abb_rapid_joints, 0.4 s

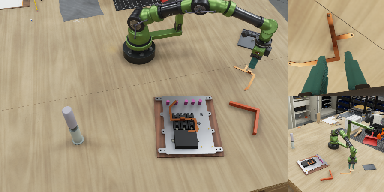R joints -54 55 16 57 -38 82 1, 268 501 69, 0 0 -100, -70 71 0, 31. Camera 1047 -240 1033, -59 15 -79, 24 97 0
MoveAbsJ [-54.2,55.3,16.3,57.0,-37.6,81.5,0.6], vmax, fine, tool0;
g_MoveTo 31.4;

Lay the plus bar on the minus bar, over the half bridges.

MoveAbsJ [-54.0,57.5,16.2,58.5,-36.7,77.0,2.8], vmax, fine, tool0;
